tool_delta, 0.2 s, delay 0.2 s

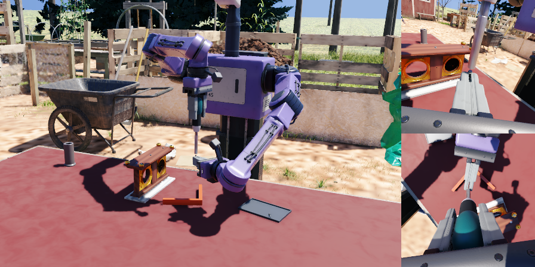R -5 292 1257, 0 100 0, -60 0 -80, 35. L 0 452 1249, -53 9 84, 85 0 53, 2. Base. Camera 593, 1 27 96, 100 -2 0

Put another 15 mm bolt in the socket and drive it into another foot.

R500499508500500500490 L501501500500500500502 B500500500
